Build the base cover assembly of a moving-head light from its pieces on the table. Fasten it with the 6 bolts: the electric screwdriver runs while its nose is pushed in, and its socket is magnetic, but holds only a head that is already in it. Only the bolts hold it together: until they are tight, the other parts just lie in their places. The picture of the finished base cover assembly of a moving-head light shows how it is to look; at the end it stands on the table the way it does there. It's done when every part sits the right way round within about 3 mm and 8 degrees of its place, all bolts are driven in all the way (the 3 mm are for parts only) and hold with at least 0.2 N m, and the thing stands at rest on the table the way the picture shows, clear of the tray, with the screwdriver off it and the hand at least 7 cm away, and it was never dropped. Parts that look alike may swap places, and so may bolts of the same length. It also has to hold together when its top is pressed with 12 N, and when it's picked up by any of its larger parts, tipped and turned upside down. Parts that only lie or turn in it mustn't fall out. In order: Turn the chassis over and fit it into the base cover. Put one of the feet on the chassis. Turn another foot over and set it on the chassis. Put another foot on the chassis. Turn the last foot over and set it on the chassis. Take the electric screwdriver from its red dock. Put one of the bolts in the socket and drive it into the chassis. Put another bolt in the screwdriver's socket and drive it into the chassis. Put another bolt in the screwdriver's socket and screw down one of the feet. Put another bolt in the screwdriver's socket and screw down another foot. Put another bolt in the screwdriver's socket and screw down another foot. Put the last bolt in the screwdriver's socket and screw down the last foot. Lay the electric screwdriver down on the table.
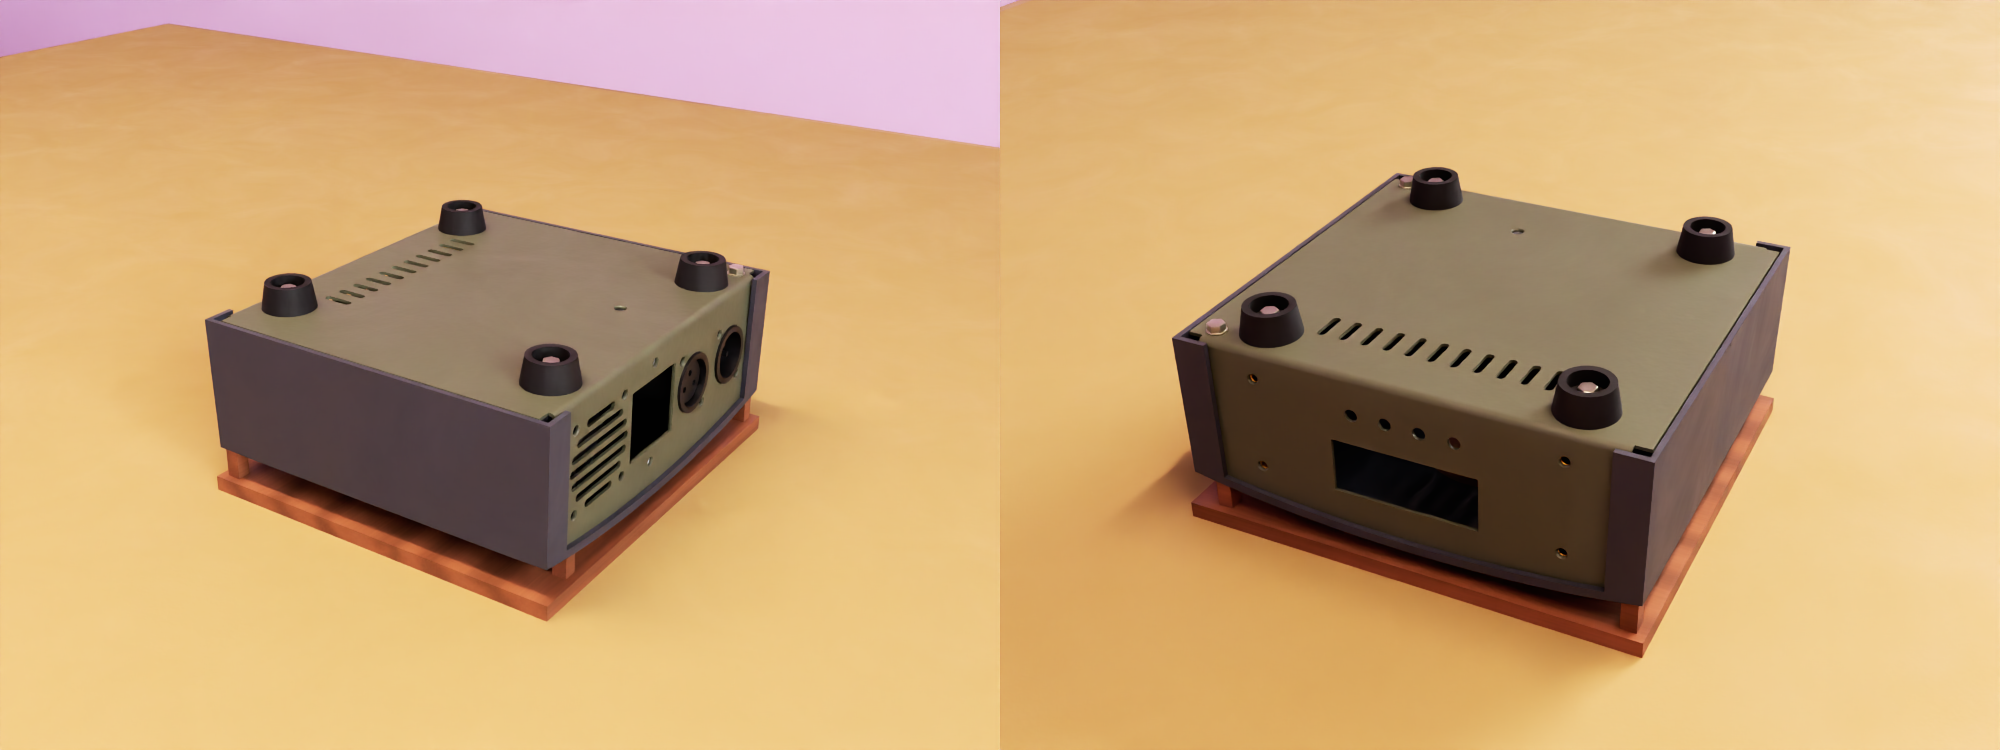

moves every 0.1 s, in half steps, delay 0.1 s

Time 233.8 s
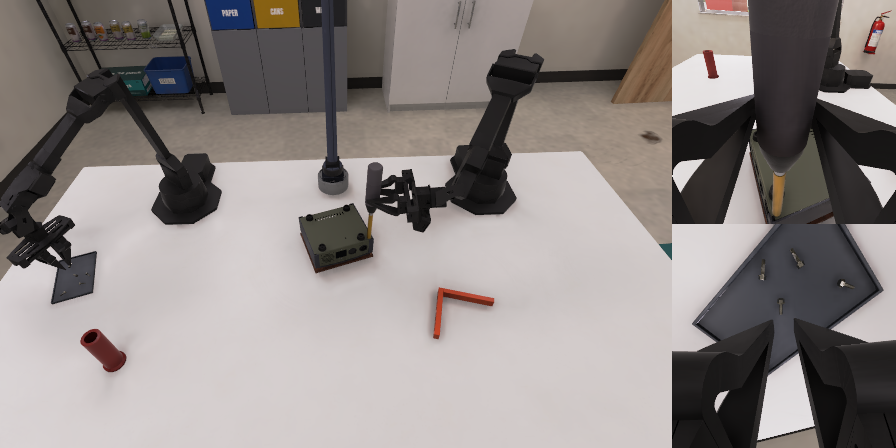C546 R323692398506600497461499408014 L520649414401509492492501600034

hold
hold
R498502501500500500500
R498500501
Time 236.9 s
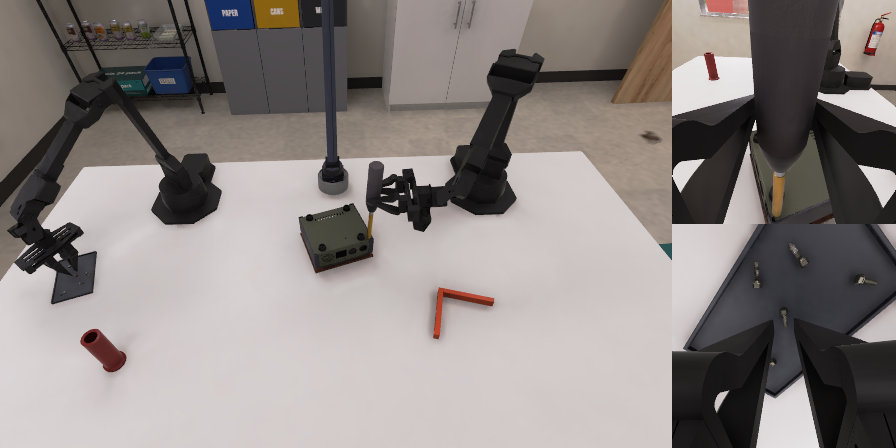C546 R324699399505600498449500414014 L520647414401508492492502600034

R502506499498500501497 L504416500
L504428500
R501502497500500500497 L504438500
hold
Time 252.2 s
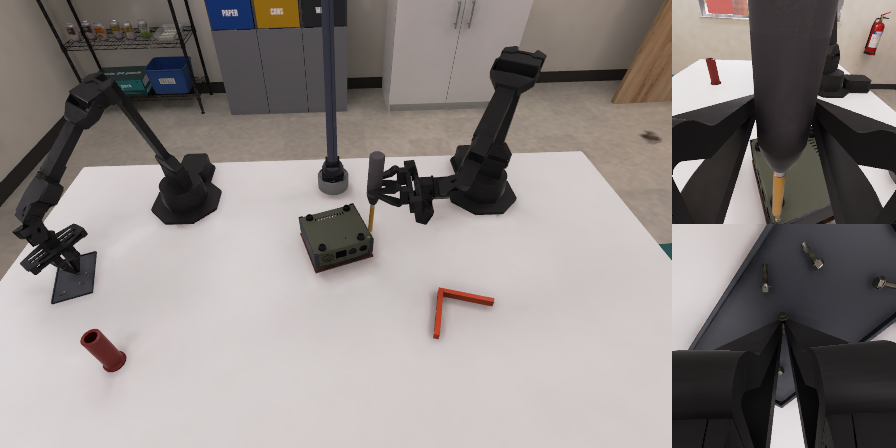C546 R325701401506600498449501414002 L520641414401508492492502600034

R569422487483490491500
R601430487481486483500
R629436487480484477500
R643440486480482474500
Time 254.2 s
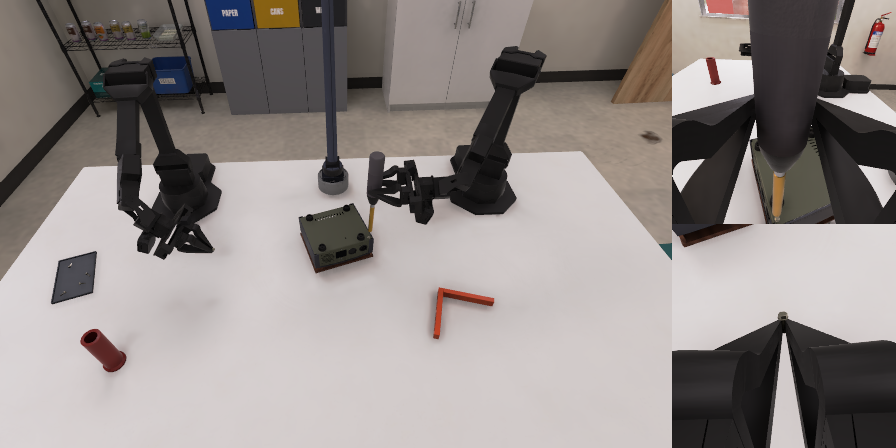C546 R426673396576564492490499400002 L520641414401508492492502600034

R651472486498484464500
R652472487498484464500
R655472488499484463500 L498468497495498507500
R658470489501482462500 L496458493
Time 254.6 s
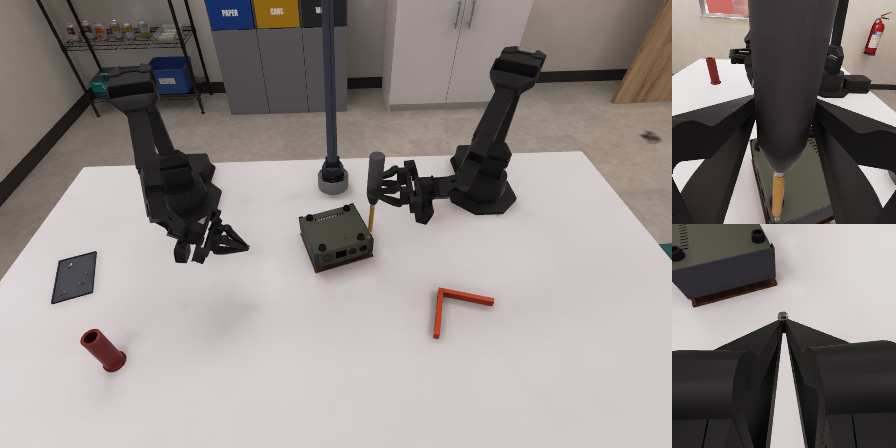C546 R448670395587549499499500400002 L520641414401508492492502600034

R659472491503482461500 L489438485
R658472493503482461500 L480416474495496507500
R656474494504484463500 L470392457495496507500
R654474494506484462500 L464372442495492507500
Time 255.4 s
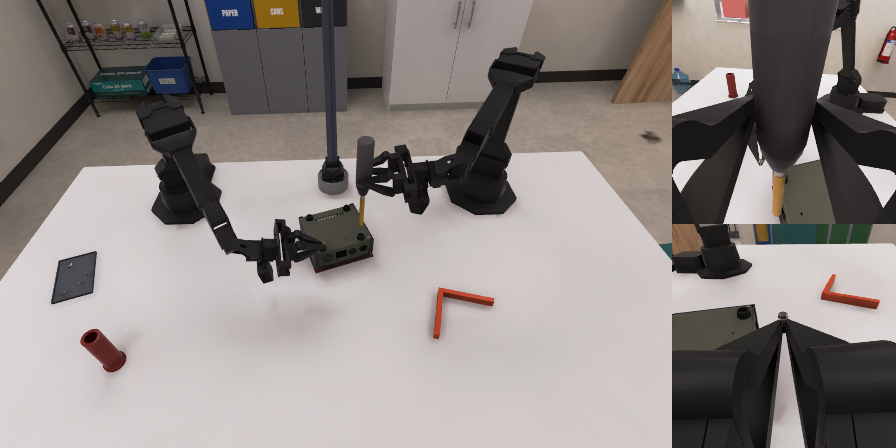C546 R494665392598515516516503401002 L513621402401507486486500599035

R602470500506488475500 L489454462
R572466500505492481500 L499474475
R544464500 L504480486
R526460497500498493500 L505480493
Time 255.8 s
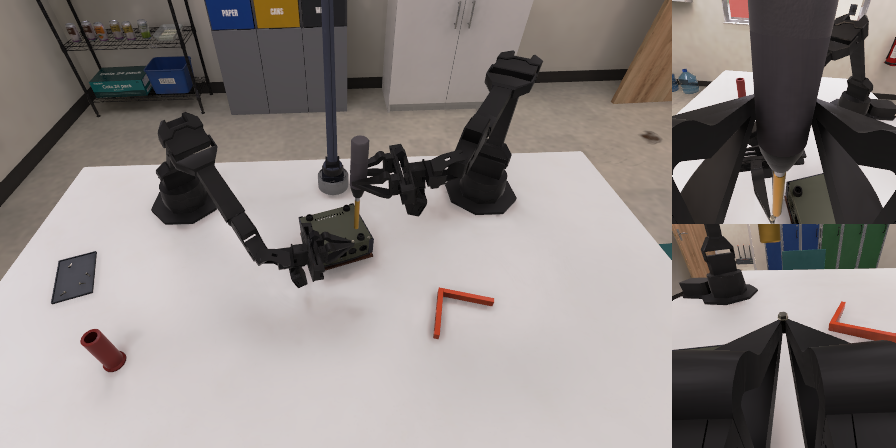C546 R509664392597503522522505403002 L511618396401507484484500599034

R515450498496500493500 L503474498
R512438500492500493500
R506434503490500492500
R505428504490500492500
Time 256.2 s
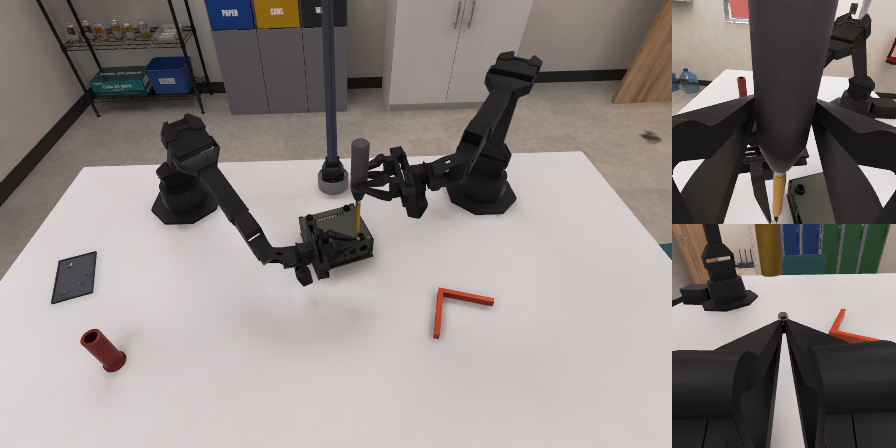C546 R512661392597502523523505403002 L511619395402507484484500599034

R502426503
hold
hold
hold
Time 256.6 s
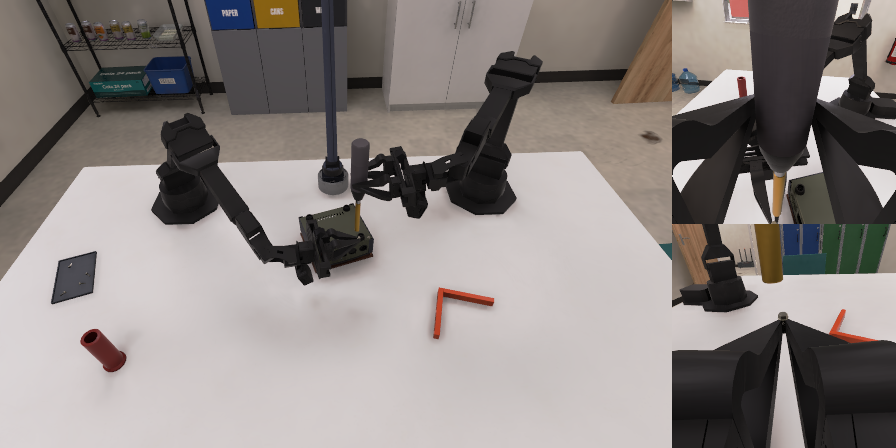C546 R512661392597502523523506403002 L511619395402507484484500599034

hold
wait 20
L503474501
L507480500
L510488501
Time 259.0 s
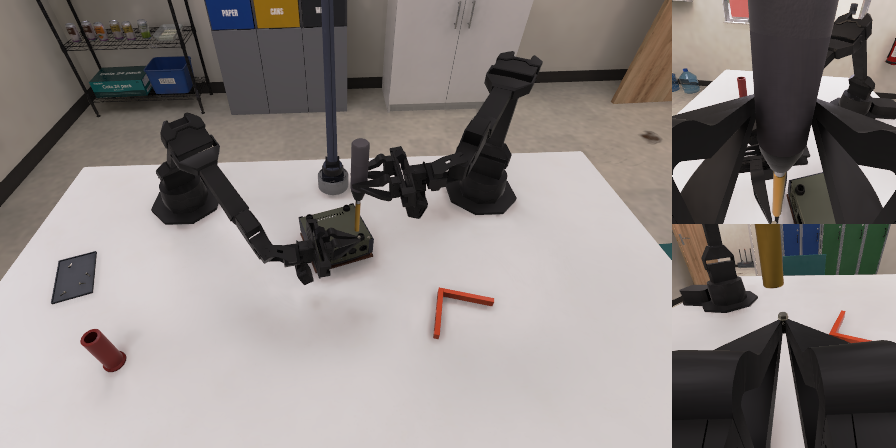C546 R512660392597502523523505403002 L511619395402507484484500599034

L512496500
L513504502
L513504502
L511504503
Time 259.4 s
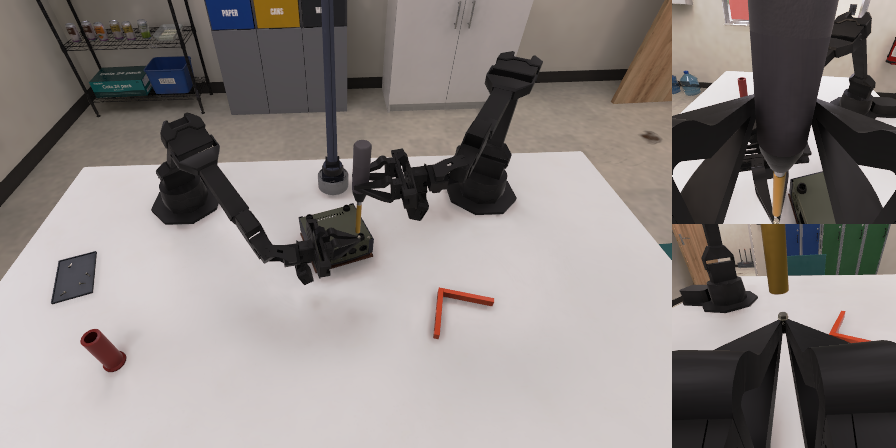C546 R512660392597502523523505403002 L512620395401506484484501599034

hold
hold
hold
hold
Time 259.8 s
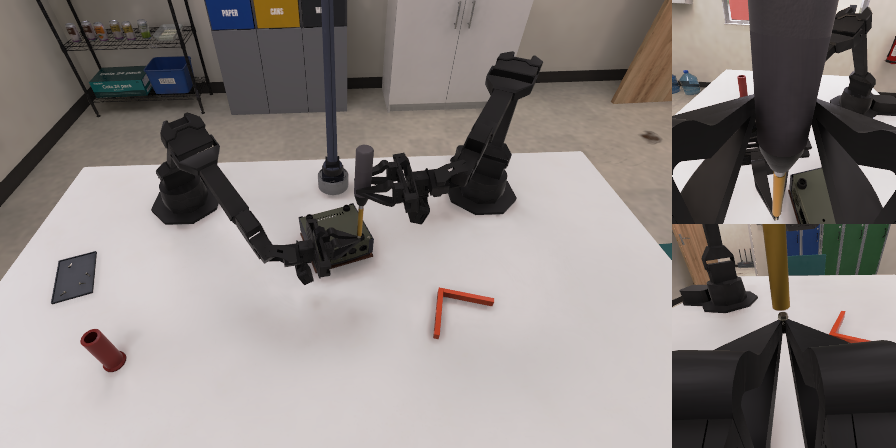C546 R512660392597502523523505403002 L513623395401506484484501599034

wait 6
L504484502
L501486502
L499488503
hold
hold
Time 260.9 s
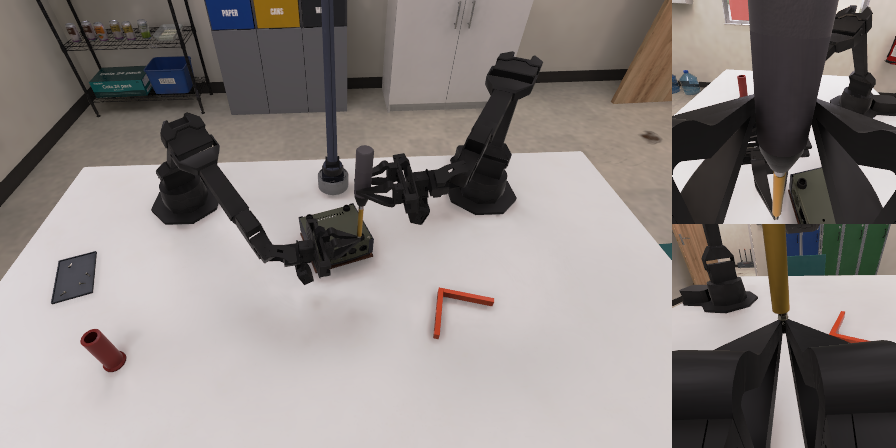C546 R512660392597502523523505403002 L513623395401506484484501599034

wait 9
L500484504
L499488503
L499490503
L501494497
L504500495
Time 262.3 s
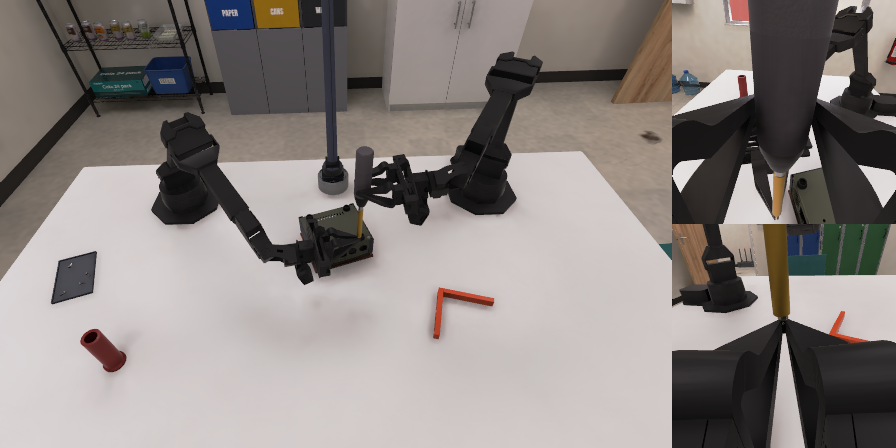C546 R512660392597502523523505403002 L513624395401506484484501599034

L508518498
L513534502
L511534503
L507530500
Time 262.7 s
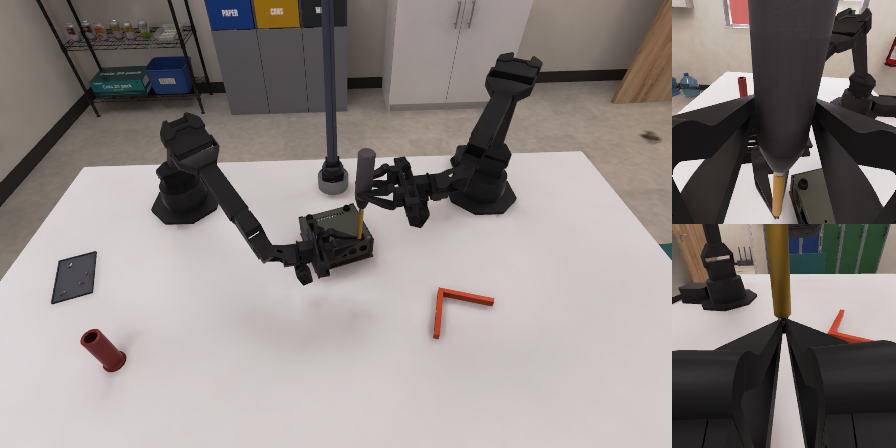C546 R512660392597503523523505403003 L514625394401504484484502599034

R502432503494500490507 L504516495
L501510495
L501508495
L500504493
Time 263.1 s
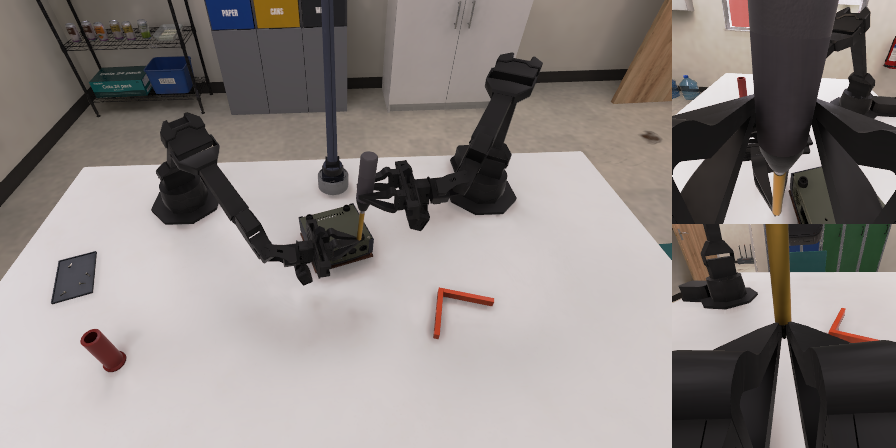C546 R512661392597504523523505403003 L514627395401503484484501599035

hold
L496498493
L492478493
L487462494
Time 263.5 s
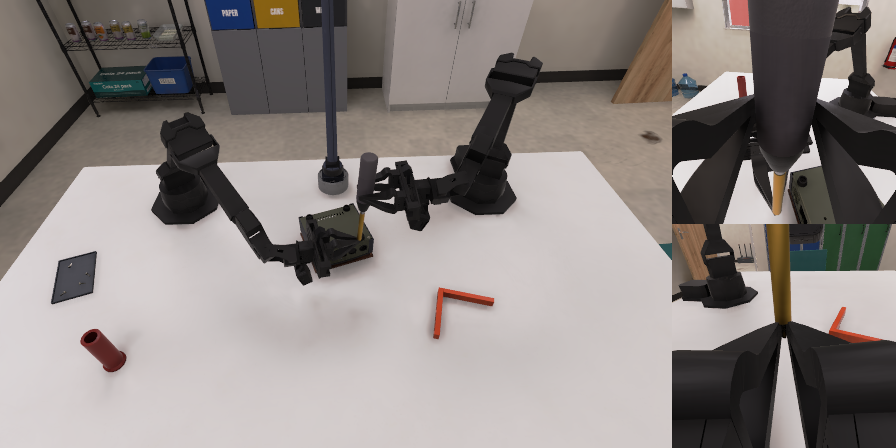C546 R512661393597505523523505403003 L514627394401503484484500599034

L488462495
L492464498
hold
hold
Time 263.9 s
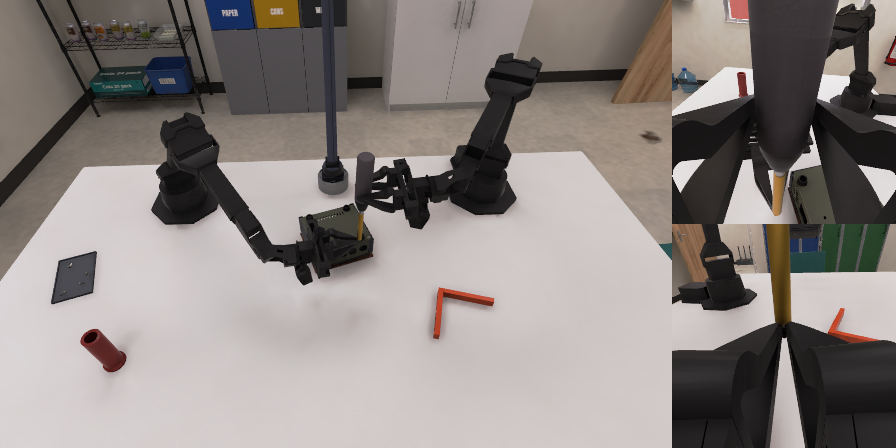C546 R512660392597504523522505403003 L513626394401506484484499599034

hold
hold
hold
hold
hold
hold
hold
hold
R501434506
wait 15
R501436506491500489514
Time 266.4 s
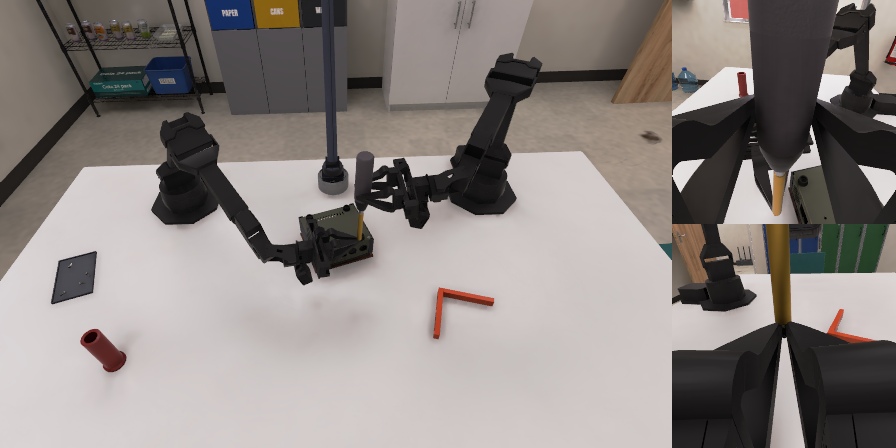C546 R512660392597503523522505403002 L513625393401506484484500599034

R501438506491500489512 L500470500
R501440506492500491500 L502470499494498506500
R497450502495500491500 L503464501
R491458501497500495500 L504458507492500507500
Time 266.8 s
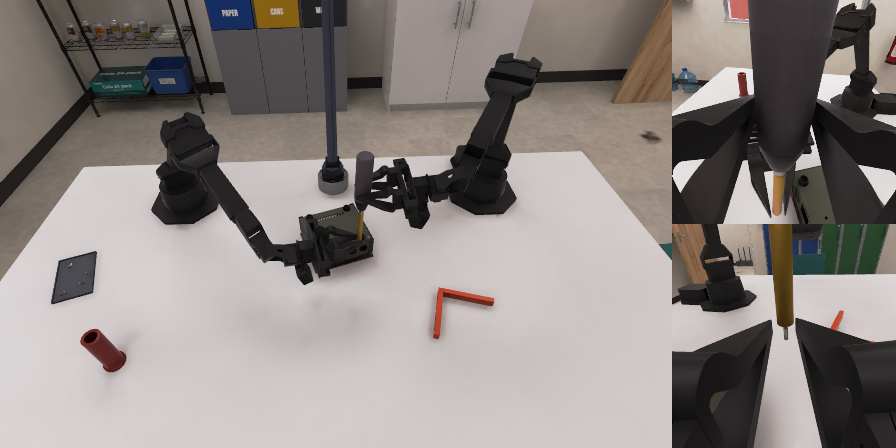C546 R512660392597503522522505403016 L513625393401506484484500599034

R479456500495500496500 L505448525492502507500
R467454508493498500500 L503442549491508508500
R463454531492492510500 L498444584491514508500
R465454560493488523500 L493448620491522508500
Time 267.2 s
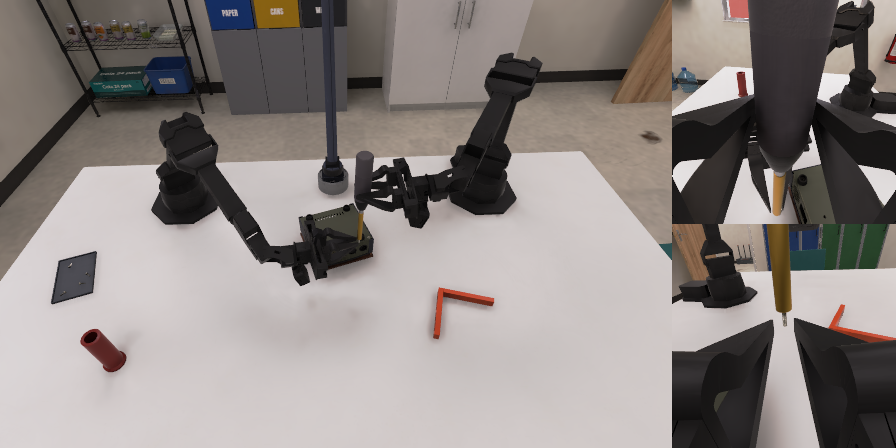C546 R510662392597505523523506403014 L513625395401507485485500599034

R473464597492484537500 L487460644491526505500
R480478625489482548500 L482470656491530505500
R484492646485480553500 L481480662493532504500
R483502653480482553500 L483486661494532506500
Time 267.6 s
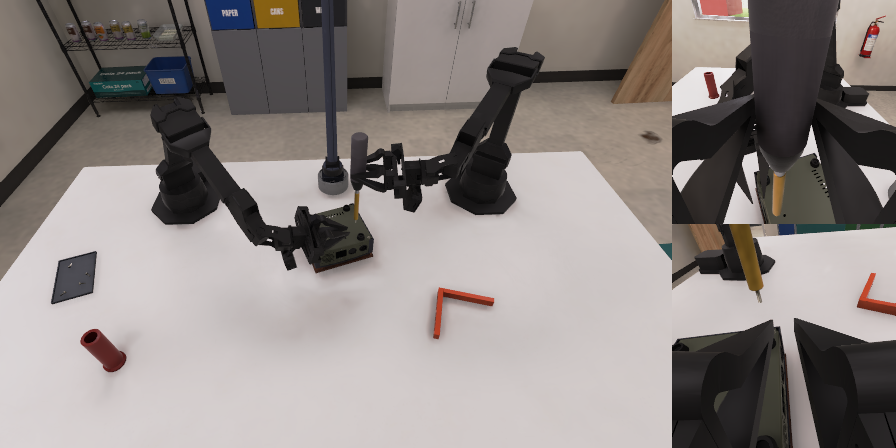C546 R506664406591527531529512405014 L510626414400508498498501600034

R480512648475486549500 L484496655496530505500
R481518641470488543500 L485502648496528505500
R480520628469490534500 L488510634496526505500
R482514612470492527500 L493516611496522505500
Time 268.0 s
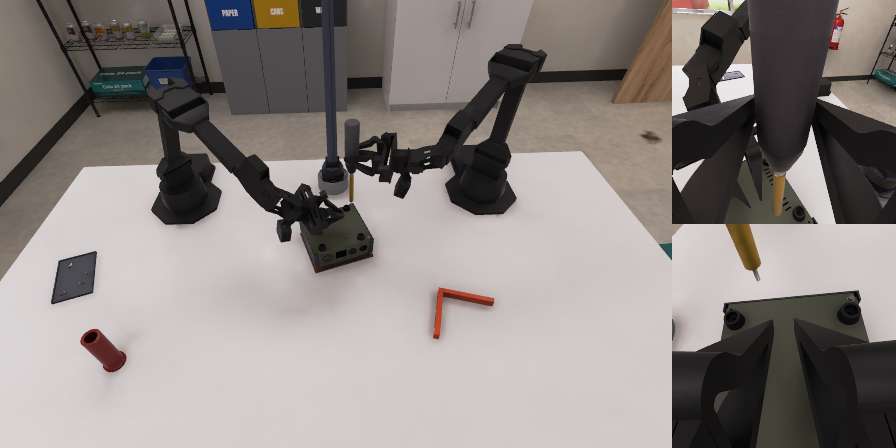C546 R503672428576555534532513406014 L506631435401510513514501599034

R487502581476496514500 L495524575498516504500
R494488552482498506500 L496526541501510502500
R497476527 L499522514
L499520503
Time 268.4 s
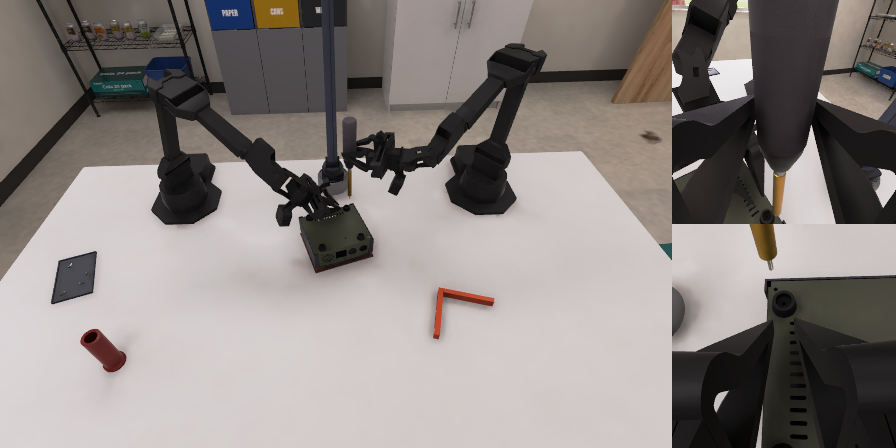C546 R500678441567567530534508406014 L504638446403512522522502598034

L502510499
hold
hold
hold
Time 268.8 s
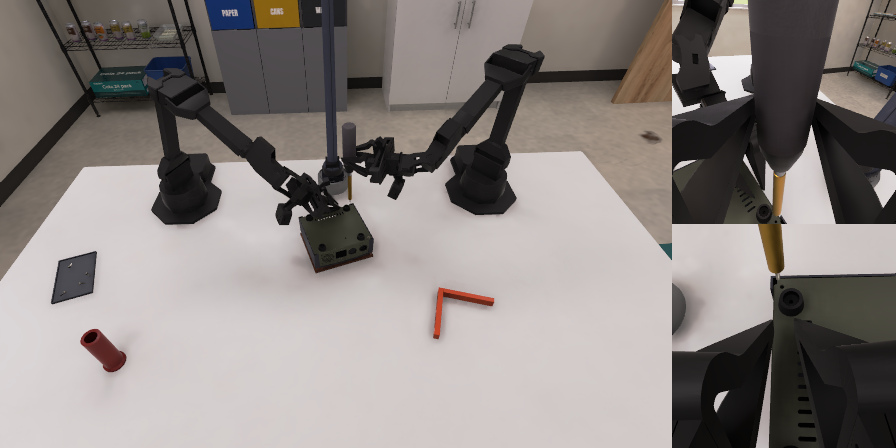C546 R500679442567568530534508406014 L504642446403513523523501597034

hold
hold
hold
hold
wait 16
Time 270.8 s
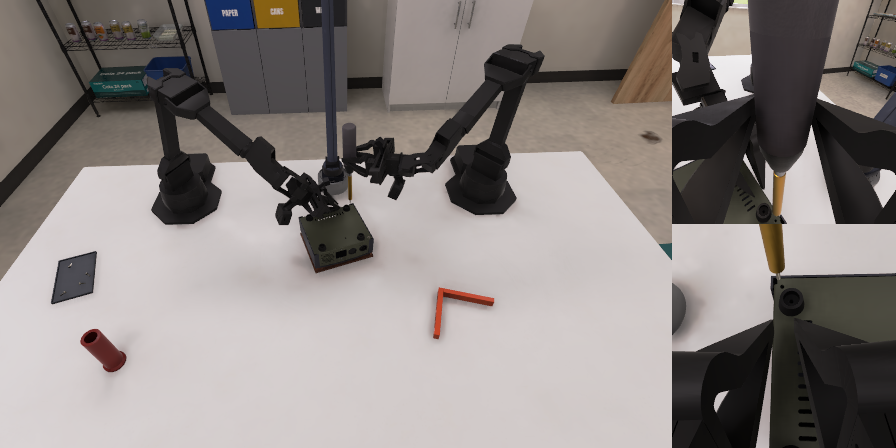C546 R500679442567568530534507406014 L505642446403513523523501597034

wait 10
L502486499
L503490498
L504496500
L506500499
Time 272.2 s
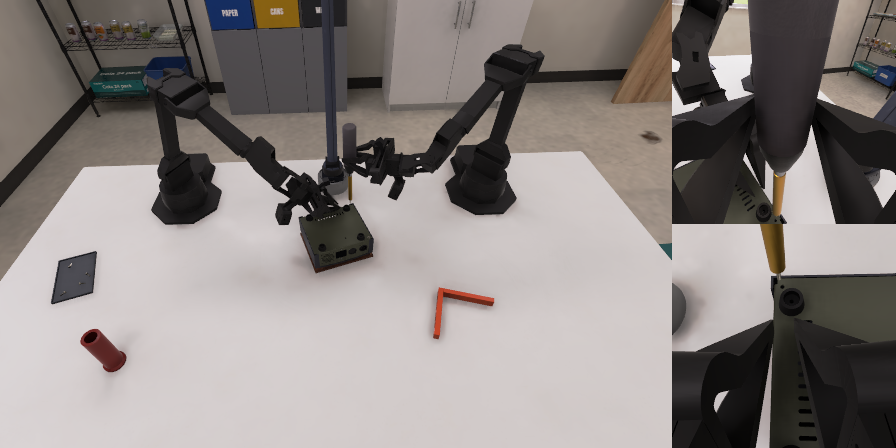C546 R500679442567568530534507406014 L505642446403513523523501597034

L506502499
hold
hold
hold
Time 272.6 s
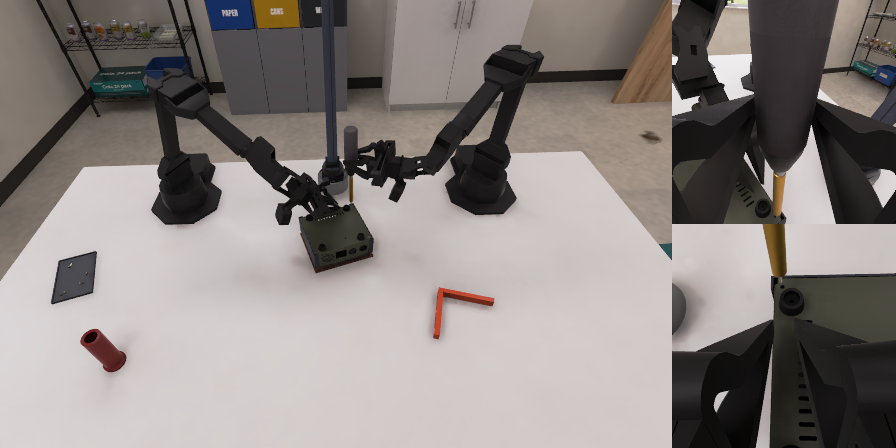C546 R500679442567568530534507406014 L505644446403512523523501597034

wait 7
R503462498
hold
hold
hold
L499488498
L496492498
L496494498
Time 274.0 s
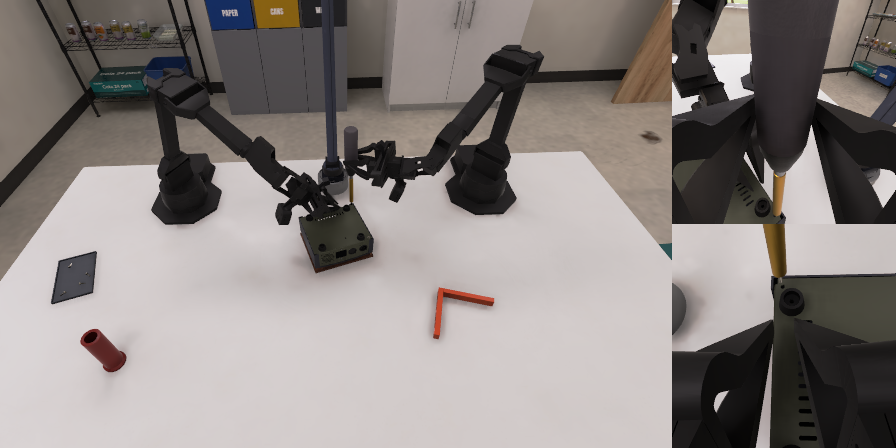C546 R500679442567568530534507406014 L505644446403512523523501597034

hold
hold
hold
hold
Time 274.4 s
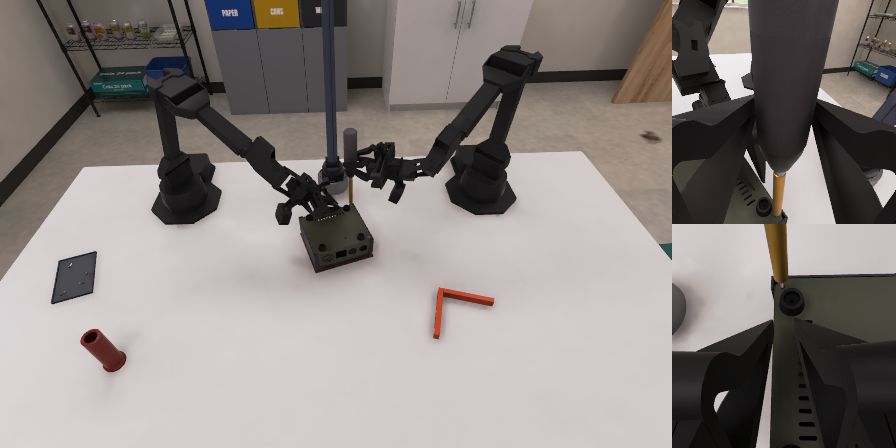C546 R500679442567568530534507406014 L505645446403513522522501597034

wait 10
L500486500
L503488498
hold
L503490498
hold
hold
hold
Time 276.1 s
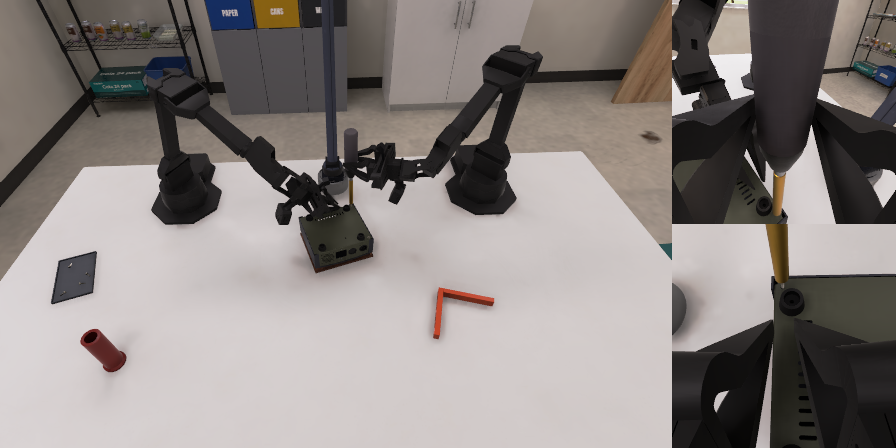C546 R500679442567568530534507406014 L505645446403512523523501597034

hold
hold
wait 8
L500490500
hold
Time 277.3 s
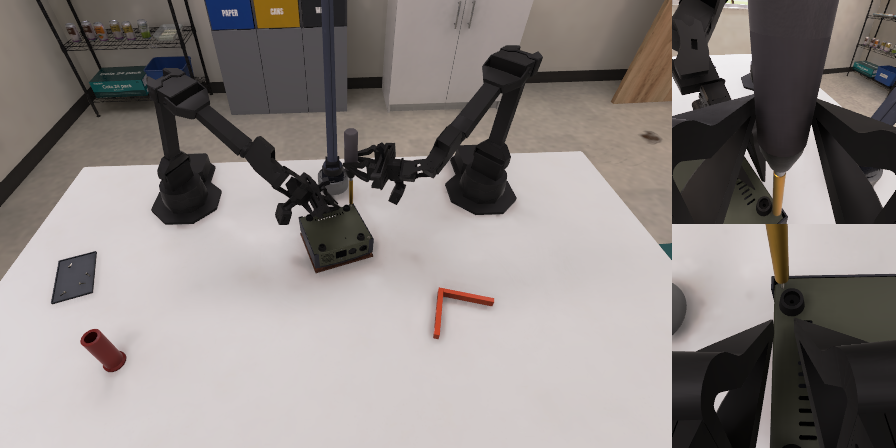C546 R500679442567568530534507406014 L505646446403512522523501597034

L500492500
L502492499
hold
hold
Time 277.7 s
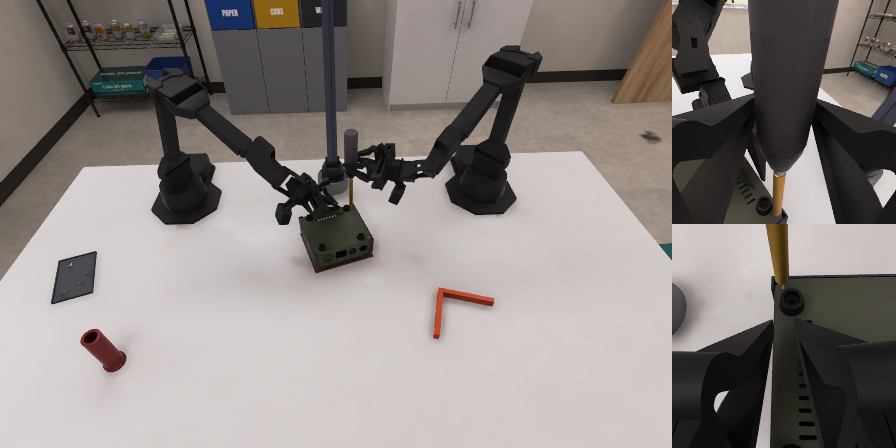C546 R500679442567568530534507406014 L505646446403512522523501597034

hold
hold
hold
hold
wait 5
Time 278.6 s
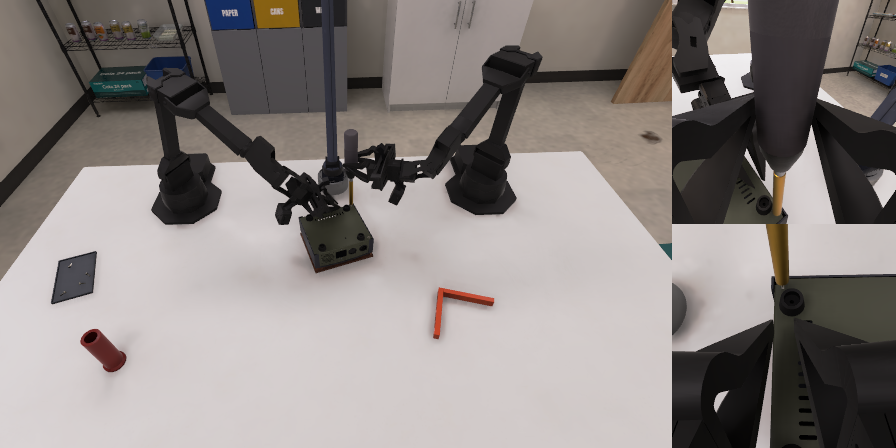C546 R500679442567568530534507406014 L505646446403512523523501597034

hold
hold
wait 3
L502490499
L500494500
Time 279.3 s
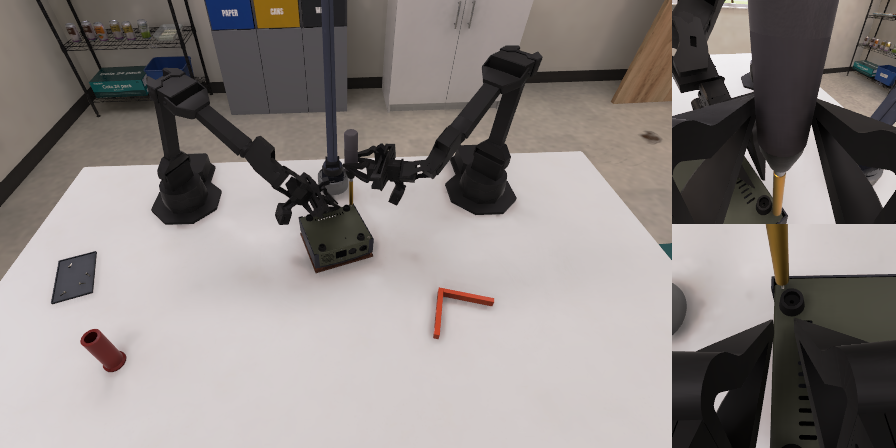C546 R500679442567568530534507406014 L505646446403512523523501597034

L500496500
L500496496
L502498496
L508506498
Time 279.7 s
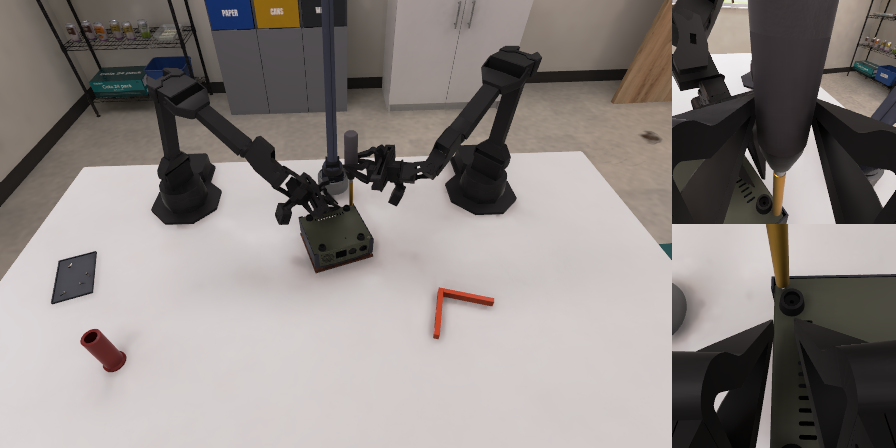C546 R500679442567568530534507406014 L505647446403512522523501597034

L508510498
L504514495
L500512493
L499510494
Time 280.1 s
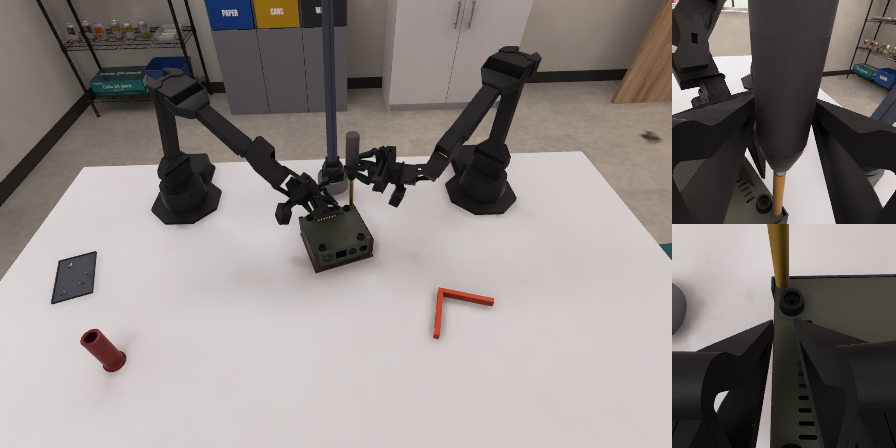C546 R500679442567568530534507406014 L506648446403510522523501597034

hold
hold
hold
hold
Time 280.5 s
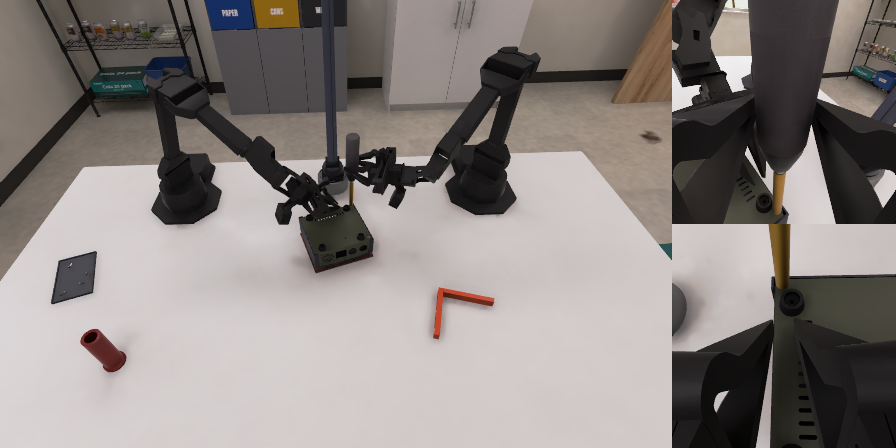C546 R500679442567568530534507406014 L506648445403510522522500597034

hold
hold
hold
hold
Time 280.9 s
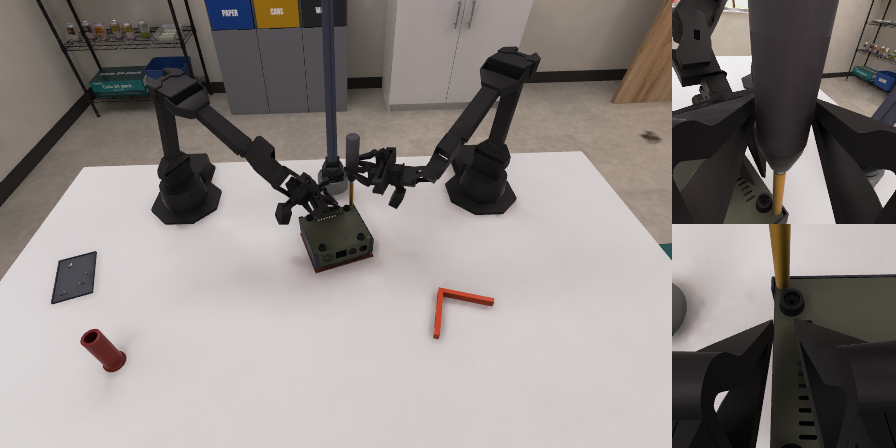C546 R500679442567568530534507406014 L506648445403510522522499597034

hold
hold
hold
hold
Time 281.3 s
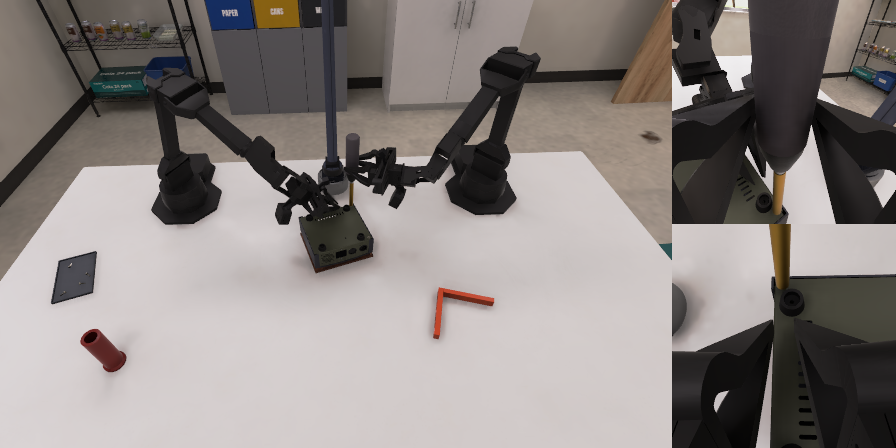C546 R500679442567568530534507406014 L506648445403510522522499597034

hold
hold
hold
hold
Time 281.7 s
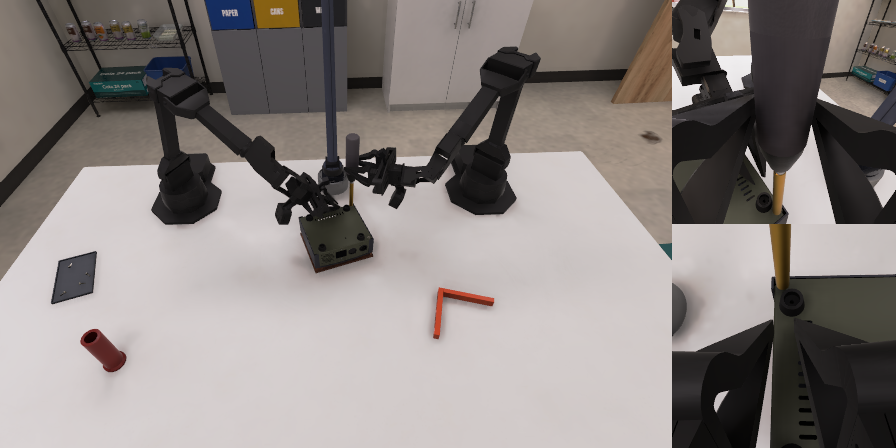C546 R500679442567568530534507406014 L506648445403510522522499597034

R503464498496500493500
hold
hold
hold
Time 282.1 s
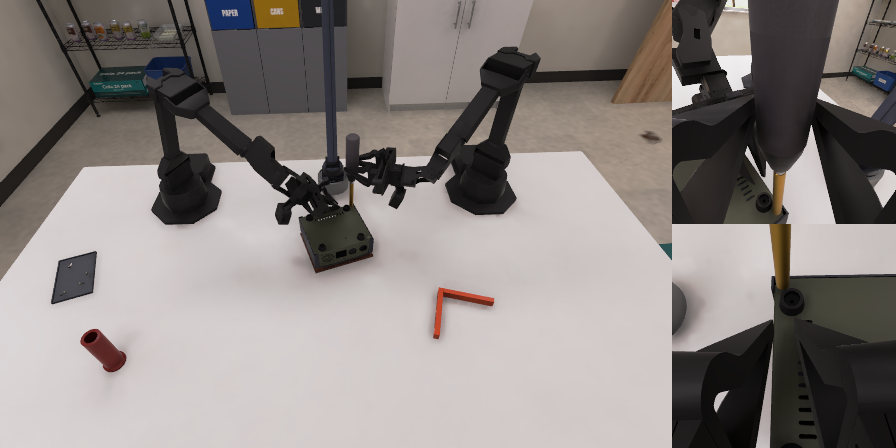C546 R500679442567568529534507406014 L506648445403510522522499597034

hold
hold
hold
hold
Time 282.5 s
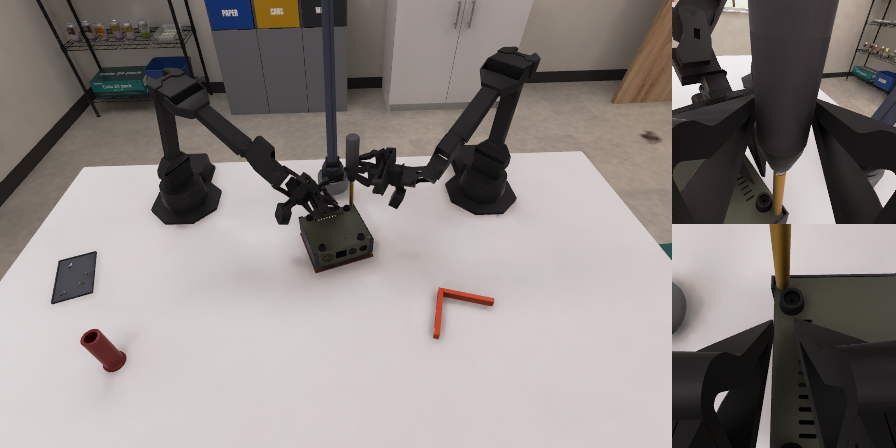C546 R500679442567568529534507406014 L506648445403510522522499597034

hold
hold
hold
hold
